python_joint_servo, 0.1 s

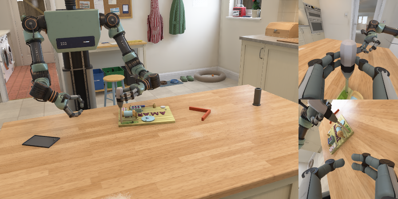R joints 15 -2 84 54 -96 57, 501 -31 107, -1 82 -57, 65 -42 -63, 14, tips 0 -16 130, 12 15 131, -12 15 131. L joints 10 21 79 101 -73 3, 553 165 169, 35 -92 -15, -93 -36 0, 27, tips 0 22 144, 12 -23 146, -12 -22 146. Torso joints 731. Base. Camera 1845 -94 617, -89 29 -34, 32 95 -4
right.servo_j([0.270, -0.035, 1.463, 0.943, -1.670, 1.000])
right.gripper.move(0.014)
right.move_thumb(0.000, -0.016, 0.130)
right.move_index(0.012, 0.015, 0.131)
right.move_middle(-0.012, 0.015, 0.131)
left.servo_j([0.182, 0.360, 1.385, 1.768, -1.275, 0.053])
left.gripper.move(0.027)
left.move_thumb(0.000, 0.022, 0.144)
left.move_index(0.012, -0.023, 0.146)
left.move_middle(-0.012, -0.022, 0.146)
torso.move(0.731)
base.move(0.000, 0.000, 0.000)

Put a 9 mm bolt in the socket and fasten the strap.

left.servo_j([0.184, 0.357, 1.377, 1.767, -1.277, 0.044])
left.gripper.move(0.013)
left.move_thumb(0.000, -0.009, 0.128)
left.move_index(0.012, 0.004, 0.136)
left.move_middle(-0.012, 0.002, 0.137)
